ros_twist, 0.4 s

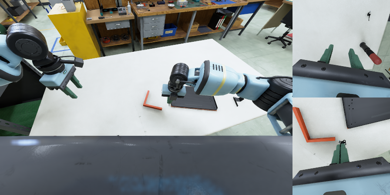R 455 -137 874, 0 0 -100, -11 -99 0, 1. L 418 309 1021, 0 -1 -100, -100 0 0, 47. Base. Head 0 56. Camera 152 0 1362, 56 0 -83, 0 -100 0

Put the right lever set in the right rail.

right_twist: {linear: {x: 0.144, y: -0.089, z: -0.090}, angular: {x: 0.00, y: 0.00, z: 0.00}}
right_gripper: {position: 0.000}
left_twist: {linear: {x: 0.000, y: 0.000, z: 0.000}, angular: {x: 0.00, y: 0.00, z: 0.00}}
left_gripper: {position: 0.047}
cmd_vel: {linear: {x: 0.000, y: 0.000}, angular: {z: 0.000}}
head: {pan: 0.00, tilt: 0.00}
